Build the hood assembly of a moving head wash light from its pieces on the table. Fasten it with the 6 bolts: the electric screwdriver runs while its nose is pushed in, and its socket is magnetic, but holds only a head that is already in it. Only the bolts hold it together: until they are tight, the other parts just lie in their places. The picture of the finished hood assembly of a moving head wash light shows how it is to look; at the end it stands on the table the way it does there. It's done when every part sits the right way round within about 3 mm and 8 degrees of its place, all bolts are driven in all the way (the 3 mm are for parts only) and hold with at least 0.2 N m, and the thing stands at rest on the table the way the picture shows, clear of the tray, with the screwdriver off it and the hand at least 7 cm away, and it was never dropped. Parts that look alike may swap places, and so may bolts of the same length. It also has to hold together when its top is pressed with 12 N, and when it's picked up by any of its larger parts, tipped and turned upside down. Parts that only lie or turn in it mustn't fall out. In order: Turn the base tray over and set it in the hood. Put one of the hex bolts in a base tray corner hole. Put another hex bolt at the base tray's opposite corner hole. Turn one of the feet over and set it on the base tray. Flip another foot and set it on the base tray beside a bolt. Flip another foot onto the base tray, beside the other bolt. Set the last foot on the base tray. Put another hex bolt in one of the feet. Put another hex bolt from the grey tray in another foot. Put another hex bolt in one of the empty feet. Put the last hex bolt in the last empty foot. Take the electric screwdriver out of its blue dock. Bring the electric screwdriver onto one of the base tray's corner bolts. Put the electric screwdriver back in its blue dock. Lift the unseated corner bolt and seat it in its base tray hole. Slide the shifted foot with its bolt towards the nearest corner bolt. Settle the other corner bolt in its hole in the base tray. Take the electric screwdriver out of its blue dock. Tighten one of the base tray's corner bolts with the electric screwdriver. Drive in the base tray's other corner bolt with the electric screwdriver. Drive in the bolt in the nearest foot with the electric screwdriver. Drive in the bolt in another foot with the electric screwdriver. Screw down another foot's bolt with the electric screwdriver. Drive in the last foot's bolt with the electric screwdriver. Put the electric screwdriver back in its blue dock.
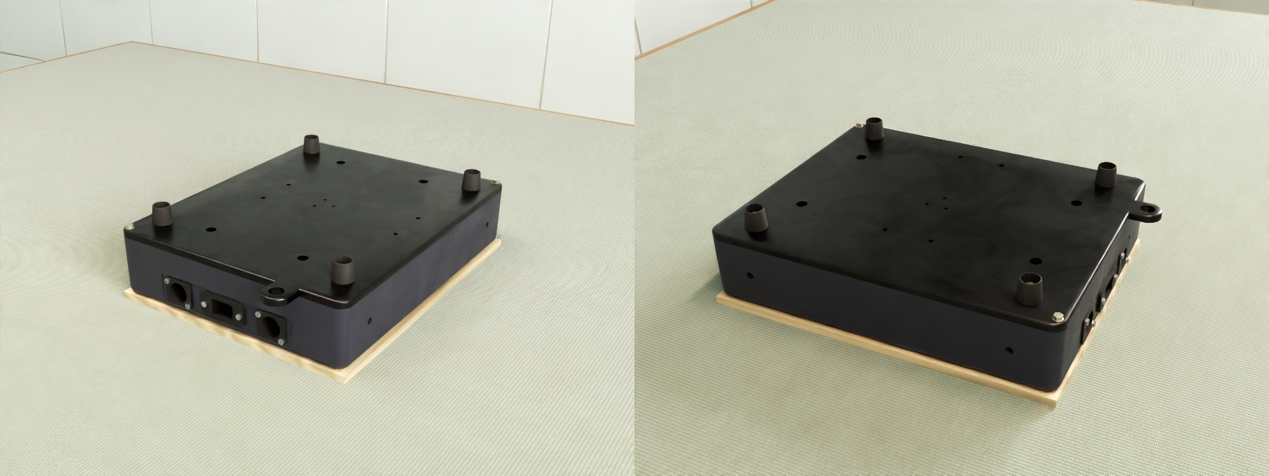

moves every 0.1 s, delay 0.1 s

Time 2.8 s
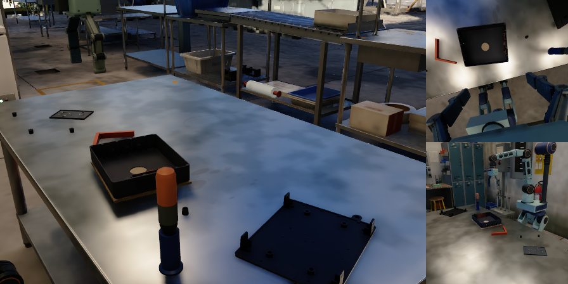C522 R427549485500600501560501420138e345469457

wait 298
B500499500
B500497500
B500494500
B500490500
B500487500
B501484500
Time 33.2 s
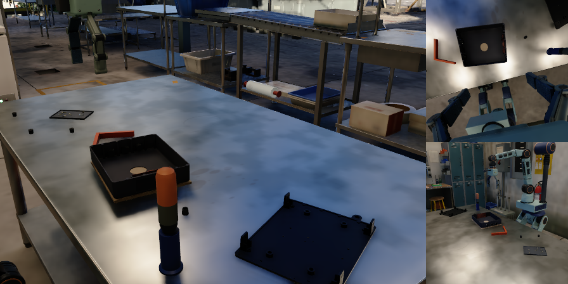C522 R429549483500600501560501420138e346469455

B501482500
B500479500
B500477500
B501474499
B501472499
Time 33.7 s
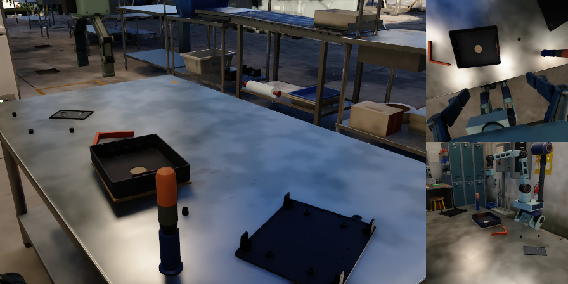C522 R435549475500600501560501420138e353469447

B500470500
B500469500
B501466500
B501464500
B501463500
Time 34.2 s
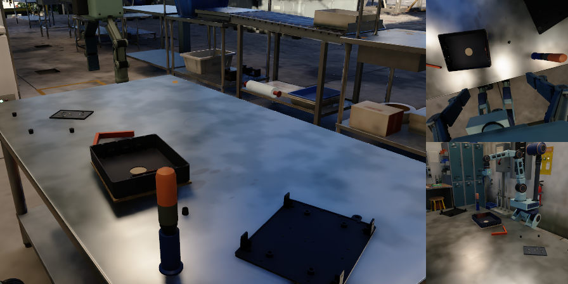C522 R445549462500600501560501420138e363469434

B501462499
B501462499
B501461500
B501461500
B501461500
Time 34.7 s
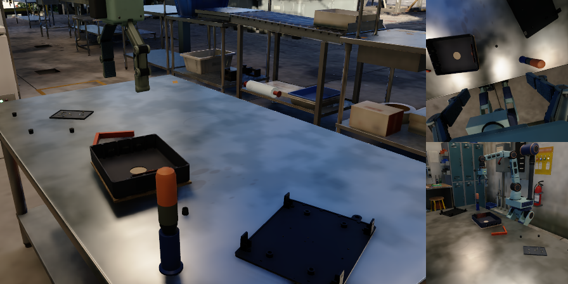C522 R458549445500600501560501420138e376469417

B500461500
B500462500
B501462499
B501462499
B501464500
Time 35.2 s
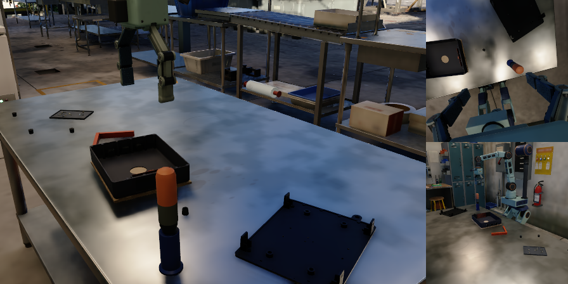C522 R471549428500600501560501420138e389469400

B501466500
B501468500
B500469500
B500470500
B501472499
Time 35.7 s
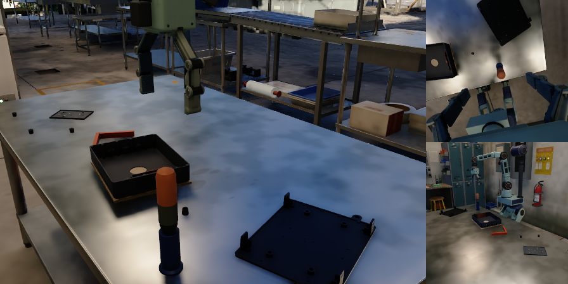C522 R483549413500600501560501420138e400469386

B501476499
B500478500
B500480500
B500482500
B501485500
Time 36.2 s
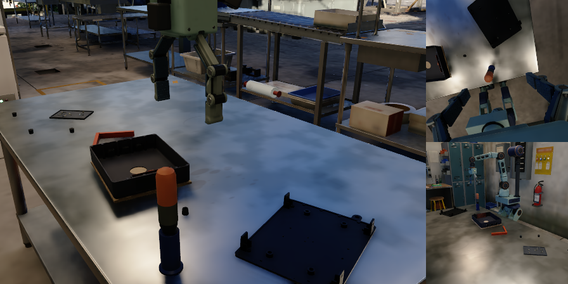C522 R491549402500600501560501420138e408469375

B501489500
B500492500
B500495500
hold
hold
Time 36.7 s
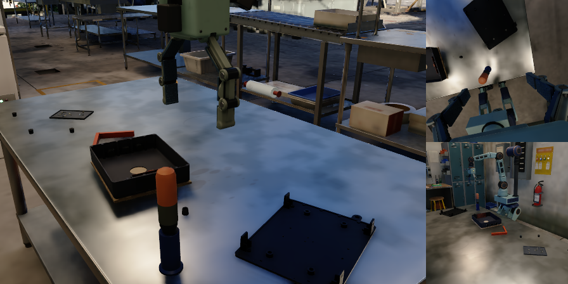C522 R494549398500600501560501420138e412469370

hold
hold
hold
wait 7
R501500500500500500460
R505503500500503500460
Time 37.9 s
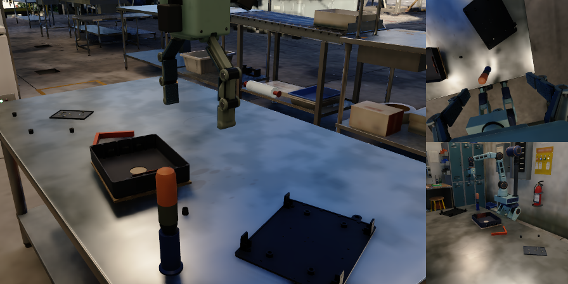C522 R494549398500600501560501420138e412469370

R511508499500506500460
R520514498500511500460
R527520498500516500460
R535525499500520500460
R541528500500522500460
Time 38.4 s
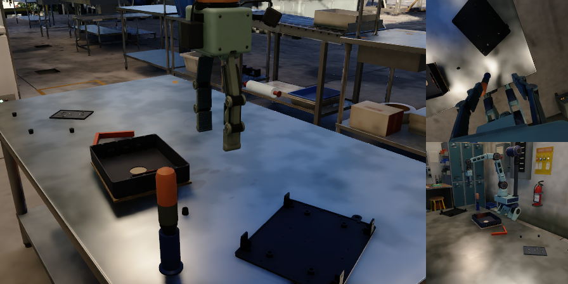C522 R504556397500600501543501410073e420471373

R542530499500522499474
R540532497500522499500
R539533496500522499500
R539533495500522499500
R540534496500522499500
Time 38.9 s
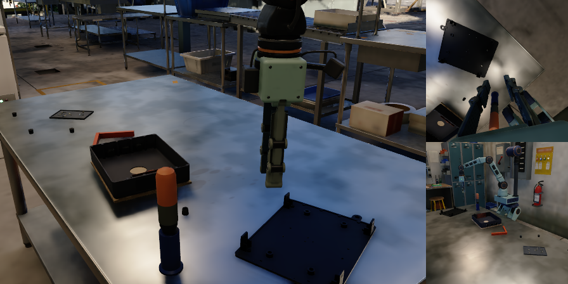C522 R526573396499600500502500400040e442480378

R539534498500521499500
R538536499500521498500
R538537499500521498500
R537537498500520499500
R535537497500518499500
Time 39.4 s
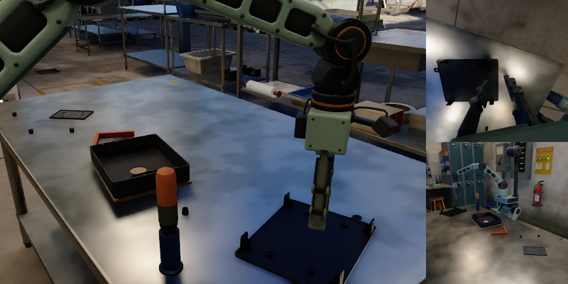C522 R547592395500600500462500407040e463497384

R528534497500515499500
R519527499500511498500
R510519500500506498500
R504513500501503499500
R502506500
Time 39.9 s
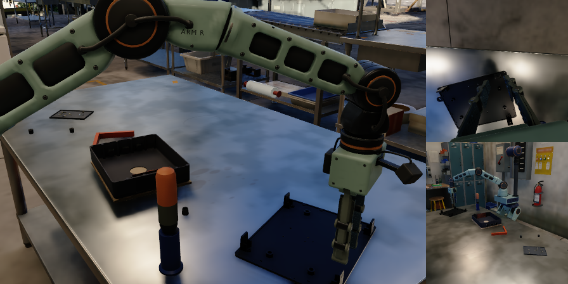C522 R558607395501600499444500417040e475514385

hold
hold
R500499500
hold
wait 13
R500502500
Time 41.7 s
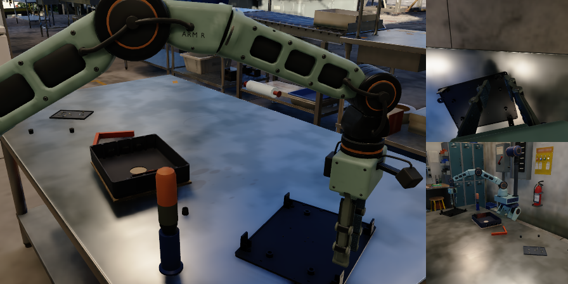C522 R559608394501600500443501418040e475514385

R500504500
R499507500
R499509500
R499512501499500500500
R500515501
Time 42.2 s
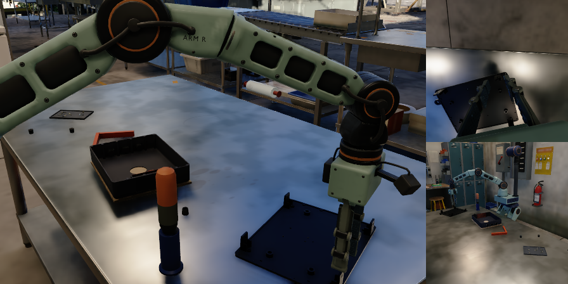C522 R558612394501600500443501418040e476515385

R500514500
R500512499
R500509500
R500507500
R500504500
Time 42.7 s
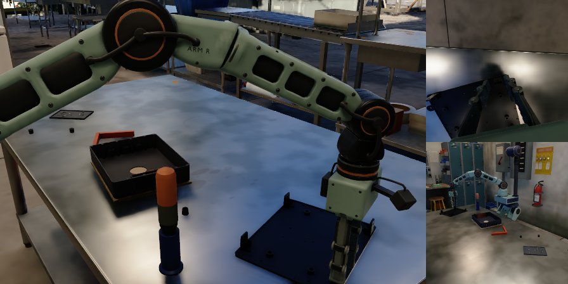C522 R558618395501600499443500418040e477518386

R500503500
R500502500
hold
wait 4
R500500500500500500477
hold
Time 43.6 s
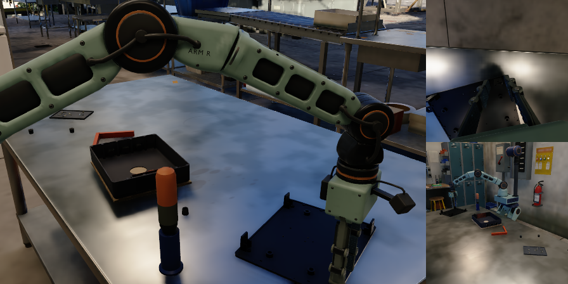C522 R558620395501600499443500418040e477518386

hold
hold
R500500501500500500494
R500498501
R500495502
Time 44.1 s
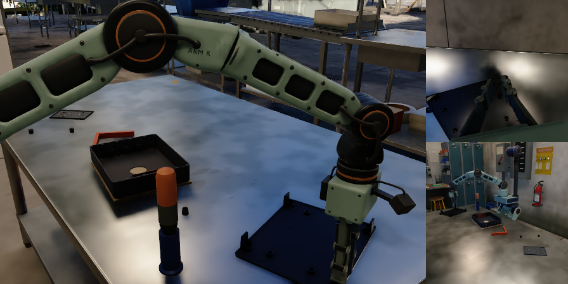C522 R558620394501600499443500418020e477518386

R499491502500500499500
R497487503
R495481503
R494477504500500500500
R492474506499500499500
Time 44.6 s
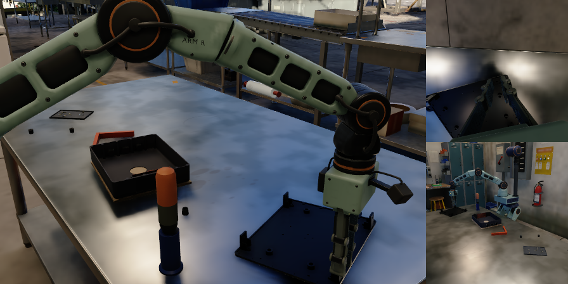C522 R557615395502600499443500418020e475514387

R490473507499500499500
R488471509500500499500
R487470511499499499500
R485470514499499499500
R483472515499500499500
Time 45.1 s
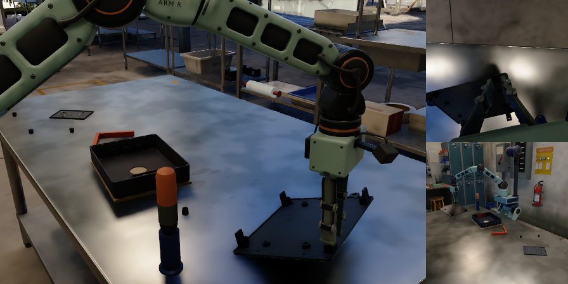C522 R552600399505600497443500418020e467503389

R482474516500500499500
R480475517499500499500
R478477518499500499500
R477479518
R475481519500499499500
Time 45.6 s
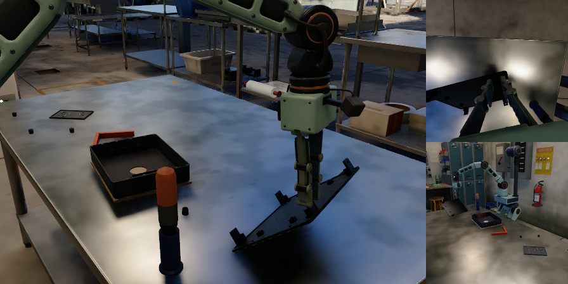C522 R541586406508599494442500418020e455492392

R475483519500499499500
R475485520500499499500
R475487520499500499500
R473490520499500499500
R472492520500499499500
